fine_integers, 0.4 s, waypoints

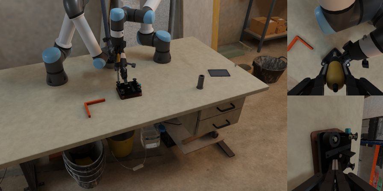R 341 -4 820, 72 -6 -69, 69 -5 72, 0. L 339 -53 1006, -7 -3 -100, -64 77 2, 34. Camera 1672 -469 1715, -74 33 -59, 40 91 1
34063,-394,82023,17981,16701,7106,0,33936,-5316,100563,10511,-28823,123,3426

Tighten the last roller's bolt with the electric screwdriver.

34159,-380,81625,17998,16743,7063,0,33942,-5247,100439,10509,-28823,137,2447
